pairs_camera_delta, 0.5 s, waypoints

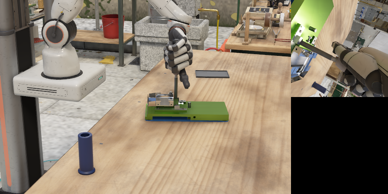R 46 -92 1666, -70 52 -48, 69 34 -64, 0, tips 93 135 112, 31 54 97, 8 52 83, -16 51 81, -41 61 91. Base. Camera 1415, 0 -94 -34

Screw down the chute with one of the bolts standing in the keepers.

position x=+2 y=-20 z=-11 rotation rx=-0.3 ry=-0.4 rz=+0.6 thumb thumb_x=-2 thumb_y=+1 thumb_z=+1 index index_x=+0 index_y=+1 index_z=-3 middle middle_x=+0 middle_y=+1 middle_z=-3 ring ring_x=-1 ring_y=+2 ring_z=-2 little little_x=+0 little_y=+0 little_z=-1
